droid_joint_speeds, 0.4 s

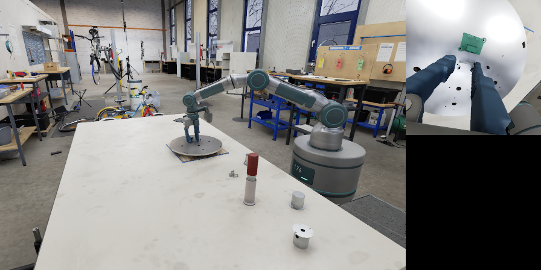R joints 34 61 53 -5 73 -127, 600 -415 48, -15 -1 -99, -98 -8 15, 36. Torso joints 87. Base. Camera 1074 786 530, -37 -87 -33, -92 39 1

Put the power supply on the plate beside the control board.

[0.01, -0.04, 0.04, 0.01, -0.01, -0.01, 0.51, 0.000, 0.000, 0.000, 0.000]
